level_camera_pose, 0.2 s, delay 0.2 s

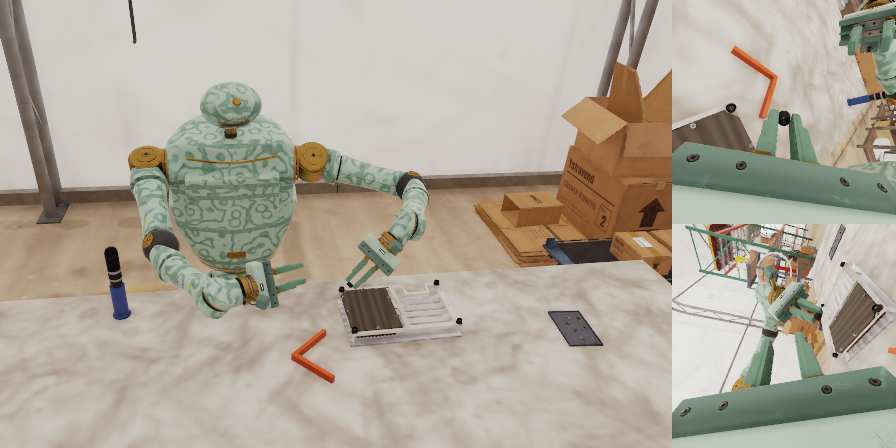R -56 772 1125, 86 0 52, 22 91 -36, 28. L 82 841 1198, -68 60 -41, -73 -50 47, 15. Base. Camera 1013, 2 49 87, 100 -4 0
R486693531586500552522591464028 L520710550432560459427450547015 B500500500

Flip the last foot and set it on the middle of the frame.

L538722559465591478411475537000
